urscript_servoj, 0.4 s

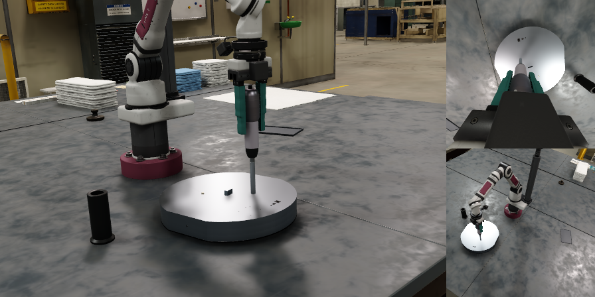R joints 5 30 86 -21 76 -16, 438 -34 195, -1 0 -100, -17 -99 0, 35. Camera 1169 -741 435, -73 63 -27, 66 75 -5
servoj([0.0791, 0.5296, 1.4945, -0.3710, 1.3339, -0.2799])
rq_move(143)

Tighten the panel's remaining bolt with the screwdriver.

servoj([0.0791, 0.5341, 1.5031, -0.3650, 1.3169, -0.2744])
rq_move(175)
